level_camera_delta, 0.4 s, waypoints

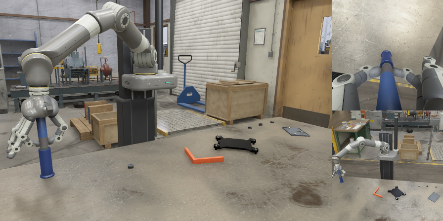R -430 306 801, -2 100 -3, -76 -3 -65, 23, tips 0 -26 157, 30 102 174, 0 20 160, -30 95 176. Base. Camera 426, 0 22 98, 100 0 0

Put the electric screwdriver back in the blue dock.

R500500500500500500511t500493500i500504498m500508500r500504498 B500500500
